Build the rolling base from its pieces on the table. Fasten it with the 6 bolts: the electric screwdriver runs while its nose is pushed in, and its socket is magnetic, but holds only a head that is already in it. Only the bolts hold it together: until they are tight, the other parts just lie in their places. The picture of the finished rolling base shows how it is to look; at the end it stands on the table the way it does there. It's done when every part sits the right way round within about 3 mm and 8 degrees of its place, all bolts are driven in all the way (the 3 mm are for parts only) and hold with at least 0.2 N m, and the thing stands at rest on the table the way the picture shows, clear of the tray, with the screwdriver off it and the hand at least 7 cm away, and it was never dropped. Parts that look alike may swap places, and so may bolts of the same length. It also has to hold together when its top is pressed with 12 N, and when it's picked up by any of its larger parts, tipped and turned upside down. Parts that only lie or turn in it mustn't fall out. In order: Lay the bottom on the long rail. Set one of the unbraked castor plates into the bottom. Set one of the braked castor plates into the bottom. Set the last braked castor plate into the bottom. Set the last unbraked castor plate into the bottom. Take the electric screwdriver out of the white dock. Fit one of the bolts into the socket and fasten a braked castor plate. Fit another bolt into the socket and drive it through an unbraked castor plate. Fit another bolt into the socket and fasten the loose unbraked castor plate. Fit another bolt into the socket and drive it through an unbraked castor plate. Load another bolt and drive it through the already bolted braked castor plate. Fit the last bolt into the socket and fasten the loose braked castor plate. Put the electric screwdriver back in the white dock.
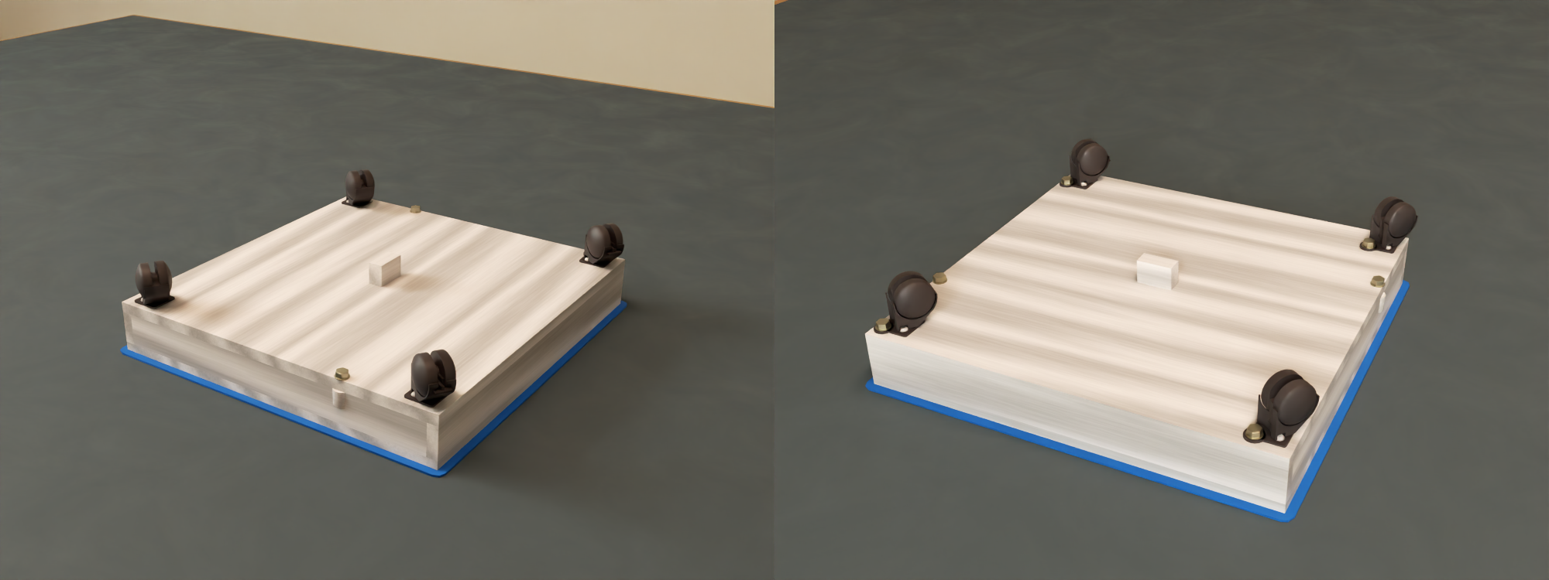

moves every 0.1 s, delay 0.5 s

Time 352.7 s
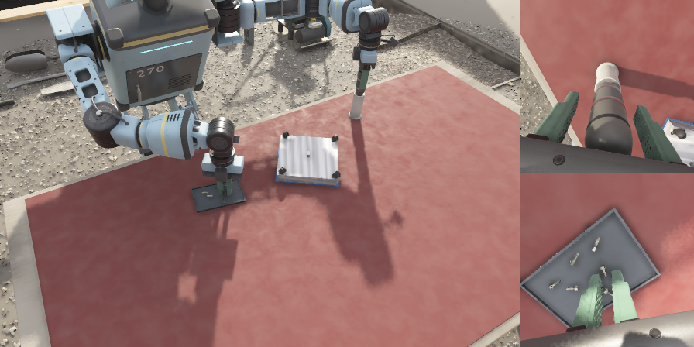C544 R474721461501600499599499488013e398665472 L589689564501600500491500400066e551645630

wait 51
L500500500500500500484
L501502500
L501506500500500500486
L501507500
L501505500
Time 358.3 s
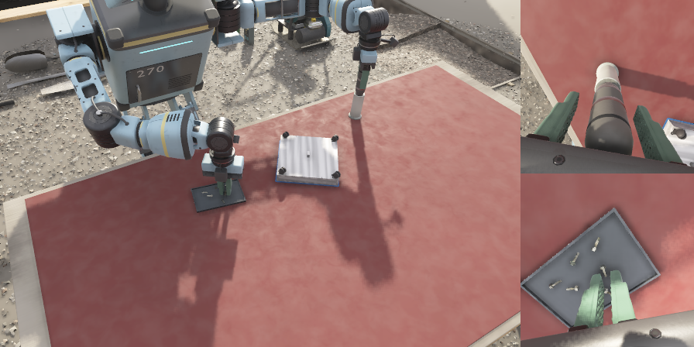C544 R474721461501600499599499488010e398665472 L589689564501600500491500400066e551645630

L501503500
hold
hold
L500500500500500500460
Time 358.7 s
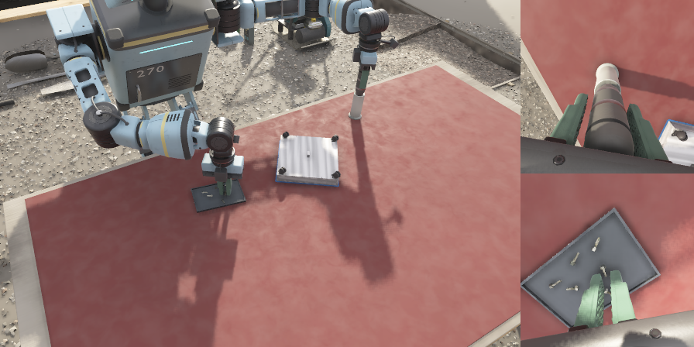C544 R474721461501600499599499488010e398665472 L590690564501600500491500400046e551645630

L500500500500500500460
L500500500500500500460
L500500500
hold
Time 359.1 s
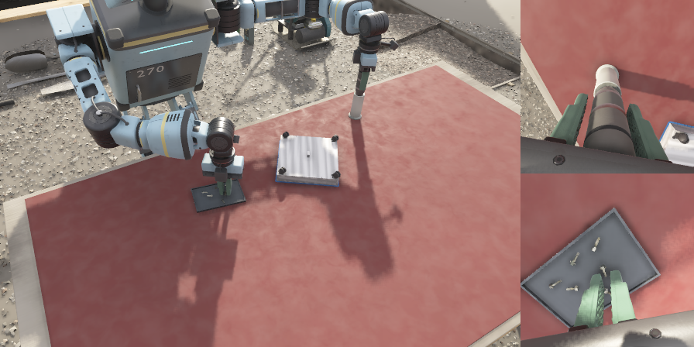C544 R474721461501600499599499488010e398665472 L590691564501600500491500400046e551645630

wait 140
R499501500
R498502500501500500500
R498504500
R499504500
R500505500
R500504500
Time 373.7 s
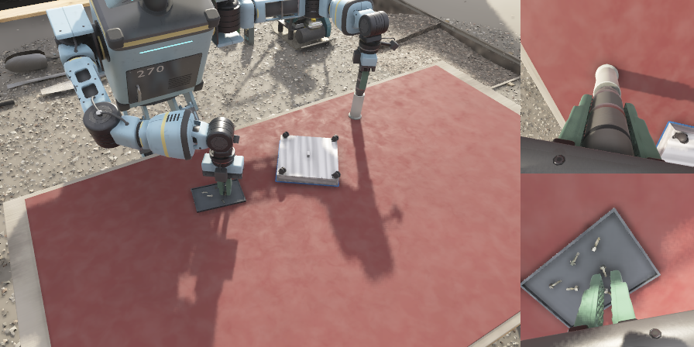C544 R474721461501600499599499488010e398665472 L590691563501600500491500400036e551645629

R500504500500499500500
R500504500
R500504500
R500503500
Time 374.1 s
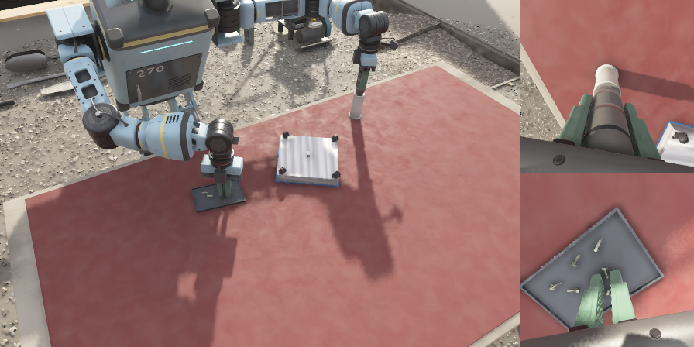C544 R473722461501600500599499488010e397666472 L590691563501600500491500400036e551645629

R500504500
R500500500
hold
hold
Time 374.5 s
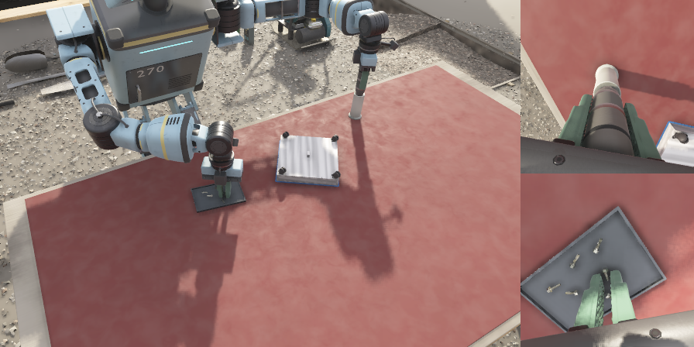C544 R473724461501600500599499488010e397667472 L590691563501600500491500400036e551645629

hold
hold
R500500500500500500490
hold
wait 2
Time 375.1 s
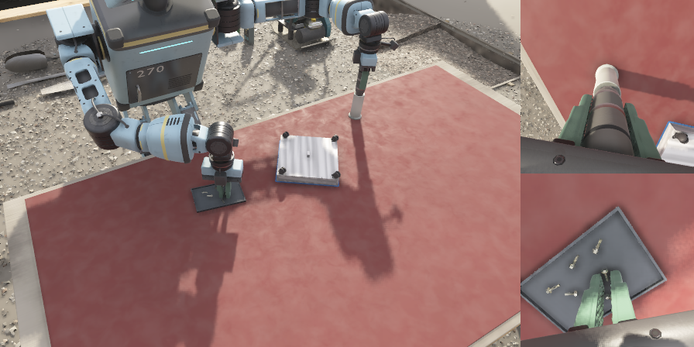C544 R473724461501600500599499489010e397667472 L590691563501600500491500400036e551646629

hold
hold
hold
hold
hold
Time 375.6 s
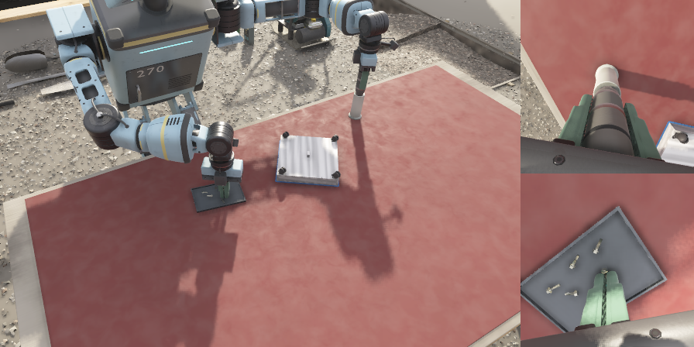C544 R473724461501600500599499489002e397667472 L590691563501600500491500400036e551645629

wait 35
R500499500 L500499500
R500492500 L500496500
R500483501500501499500 L500490500
R502473504502504496500 L500479500
R506468507505508493500 L500468499
R512468514508512489500 L500458499
R517472521511516485500 L499452499
R520476525513517484500 L499453499
R523481527514517484500 L497458496e503489486
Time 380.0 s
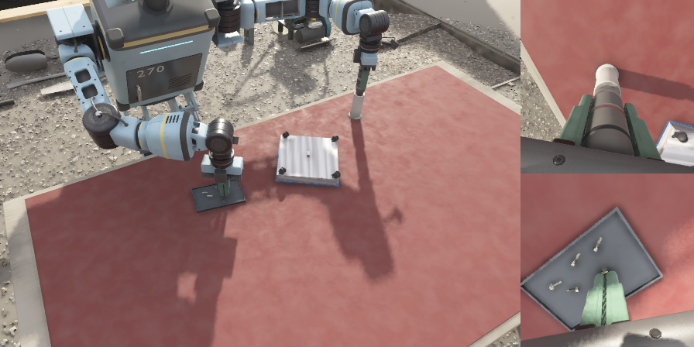C544 R473721462501600500599499488002e397665471 L590690563501600500491500400036e551645629

R525485529515517485500 L489467488499500501500e502484488
R525489529516517486500e497522505 L478475480499500503500e501482490
R525493530518516486500 L467483472498500504500
R526495530519515486500 L458481466497500506500
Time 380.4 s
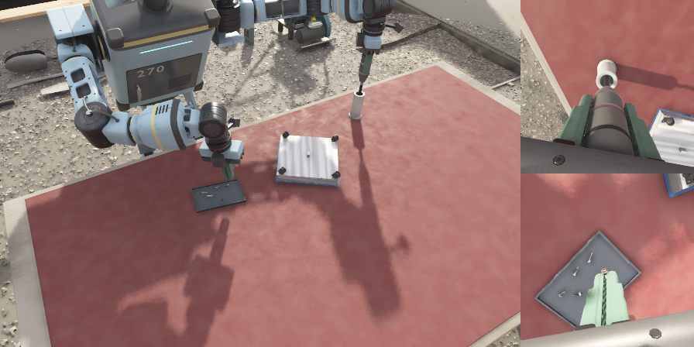C544 R478708467518598509594485471002e393664469 L590674563501600500491500400036e552643626

R528490530519514486500 L456483463496500506500
R527495530520513488500 L459494464497500506500e502492483
R528496528521512488500e505528517 L460496464496500506500
R528496525521511488500 L459496464496500507500e501493481
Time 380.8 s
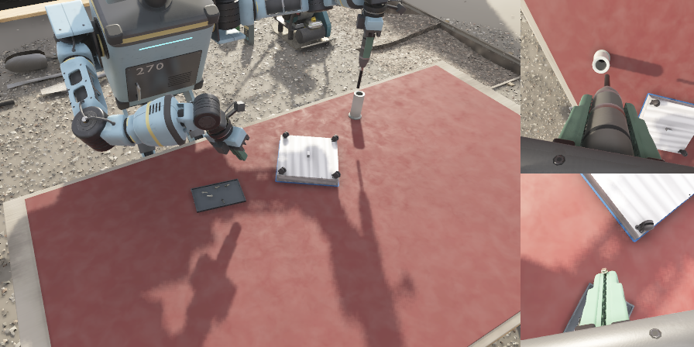C544 R489700479543588522579475444002e391669471 L586660559499600499491499400036e553638621

R528499524519509491500 L458498464497500507500
R529495522515507492500 L458497462496500506500
R525500517508504496500 L458502463497500506500
R518500511 L457502464497500506500e499496476
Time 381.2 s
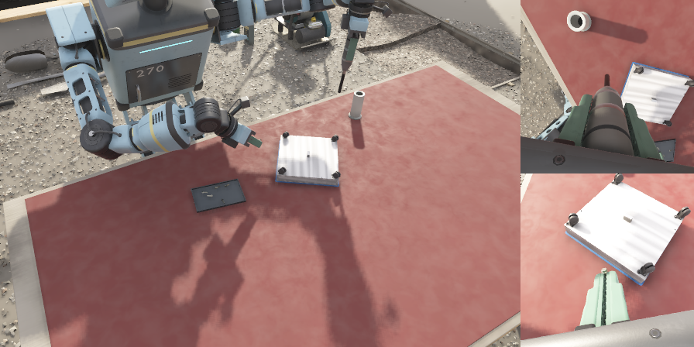C544 R500698493564569533560481422002e392681475 L568655544491599495492494401036e553634613

R509499505500500500500 L460503467497500506500
L466503471497500504500
R500500500 L476507480498500503500
L487509488
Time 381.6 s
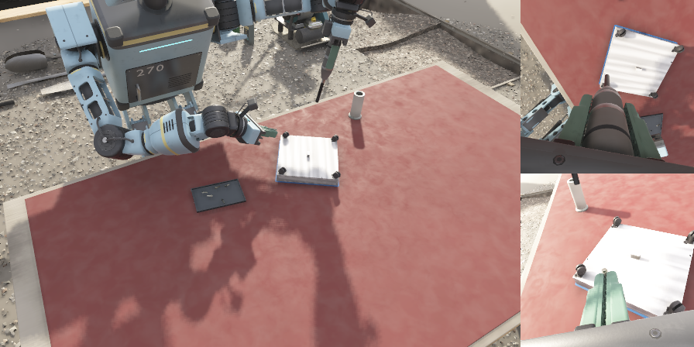C544 R513696503578548540547496412002e396690484 L550654529482598490492488401036e554632604

L495506495
hold
L500499500
hold
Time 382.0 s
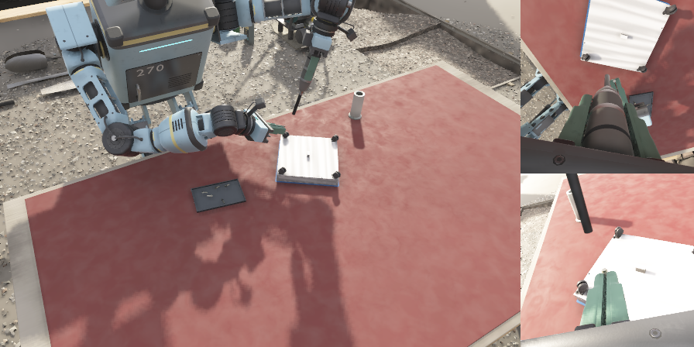C544 R518696506579546540546498411002e400690486 L533655515475596486493484402036e553631594

hold
hold
hold
hold
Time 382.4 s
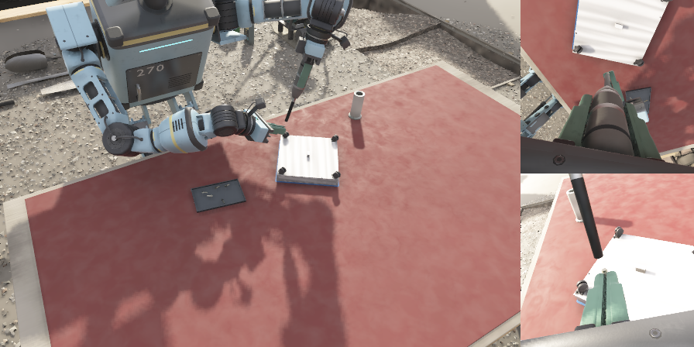C544 R518696506579546540546498411002e400690486 L530658512474595485494483402036e553632591

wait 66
R500499501
R501496502
R502494502
R502493502
R502494501
R501495501
R501496500
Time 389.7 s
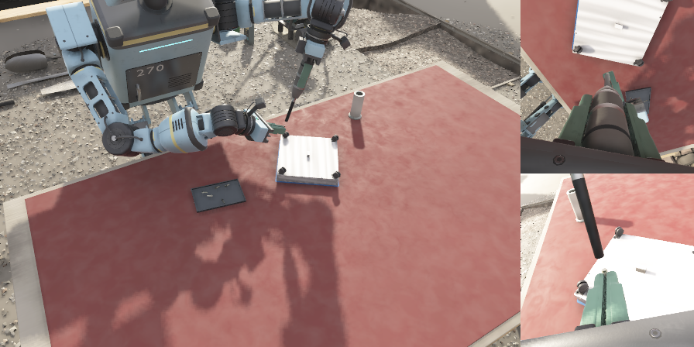C544 R518696506579546540546498411002e400690486 L530658512474595485494483402036e553632591

R500497500
R500498500
R500498500
R501497501
